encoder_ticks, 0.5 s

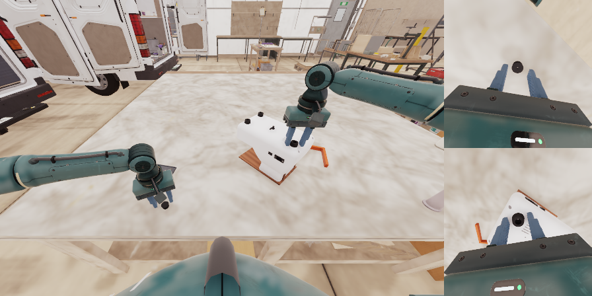R joints 101 45 -95 88 98 -93 -136, 514 -249 206, 0 1 -100, 3 100 1, 38. L joints 81 53 -99 116 77 -77 88, 392 207 39, 0 0 -100, -39 92 0, 42. Torso joints 337. Base. Head 0 40. Camera 114 0 515, 77 0 -64, 0 -100 0
3200,2564,963,3044,3162,993,500,38,2967,2648,917,3365,2928,1168,3045,42,337,0,0,2048,2049,2503

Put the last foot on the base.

3211,2561,970,3039,3167,975,500,42,2941,2637,907,3343,2904,1191,3040,42,337,0,0,2048,2049,2504
